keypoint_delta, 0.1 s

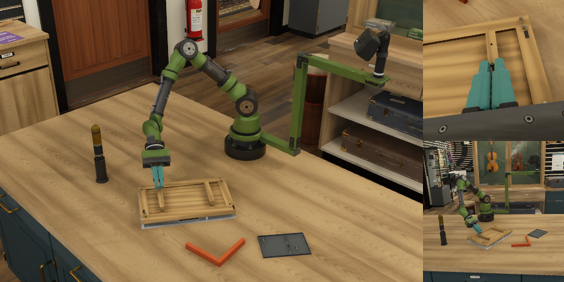R -175 974 1393, 15 57 -81, -98 -2 -19, 6. Camera 1051, 0 50 87, 100 0 0

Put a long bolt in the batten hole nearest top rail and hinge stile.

R499504502496495496507495499
